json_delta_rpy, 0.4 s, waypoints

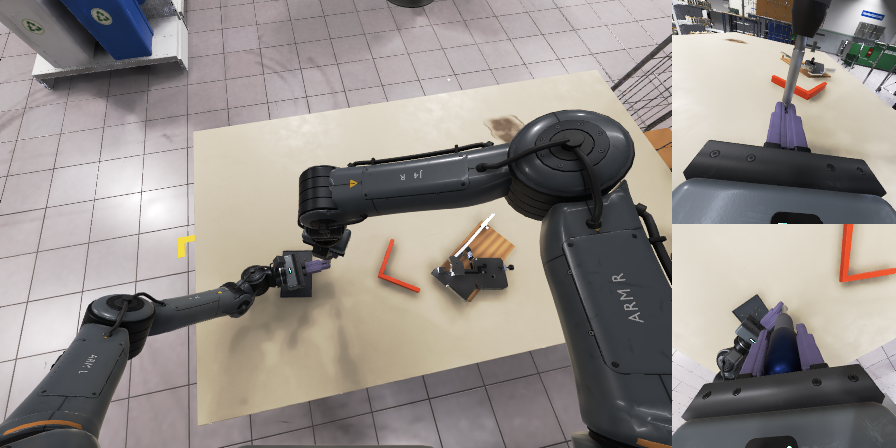R 406 20 216, 1 0 -100, -34 -94 -1, 35. L 404 30 54, 26 -96 -11, -97 -26 0, 2. Base. Head 0 69. Camera 216 0 879, 36 0 -93, 0 -100 0

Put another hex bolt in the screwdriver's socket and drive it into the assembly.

{"right": {"position": {"x": 2.3, "y": 0.6, "z": -1.2}, "rotation": {"roll": -0.3, "pitch": 0.3, "yaw": 30.6}, "grip": 0.00}, "left": {"position": {"x": 1.0, "y": 1.6, "z": 3.3}, "rotation": {"roll": -0.4, "pitch": -0.2, "yaw": 0.1}, "grip": 0.05}, "head": {"pan": 0.1, "tilt": 0.0}}
